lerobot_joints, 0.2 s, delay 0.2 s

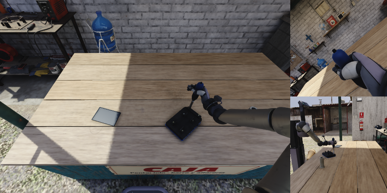R joints 117 54 14 96 -73 52 93, 585 -232 197, 50 87 1, 87 -50 -6, 0, tips 12 40 101, 17 37 103, 4 39 102, -10 41 100. Torso joints 754. Base. Head 0 50. Camera 127 -2 663, 64 0 -76, 0 -100 0
{"j1.pos": 116.7, "j2.pos": 53.8, "j3.pos": 14.2, "j4.pos": 96.4, "j5.pos": -72.7, "j6.pos": 51.6, "j7.pos": 93.0, "grip.pos": 0, "thumb_x.pos": 11.6, "thumb_y.pos": 40.0, "thumb_z.pos": 100.9, "index_x.pos": 17.3, "index_y.pos": 37.4, "index_z.pos": 102.8, "middle_x.pos": 3.7, "middle_y.pos": 38.8, "middle_z.pos": 102.2, "ring_x.pos": -10.1, "ring_y.pos": 40.7, "ring_z.pos": 99.8, "t1.pos": 753.8, "forward.pos": 0.0, "left.pos": 0.0, "turn_left.pos": 0.0, "pan.pos": 0.0, "tilt.pos": 49.9}

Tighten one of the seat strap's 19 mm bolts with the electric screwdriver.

{"j1.pos": 115.7, "j2.pos": 53.6, "j3.pos": 14.6, "j4.pos": 95.9, "j5.pos": -72.8, "j6.pos": 52.2, "j7.pos": 93.4, "grip.pos": 0, "thumb_x.pos": 23.7, "thumb_y.pos": 63.1, "thumb_z.pos": 87.8, "index_x.pos": 15.4, "index_y.pos": 15.2, "index_z.pos": 87.4, "middle_x.pos": 4.1, "middle_y.pos": 34.3, "middle_z.pos": 99.4, "ring_x.pos": -10.1, "ring_y.pos": 40.6, "ring_z.pos": 99.8, "t1.pos": 753.6, "forward.pos": 0.0, "left.pos": 0.1, "turn_left.pos": 0.0, "pan.pos": 0.0, "tilt.pos": 49.9}
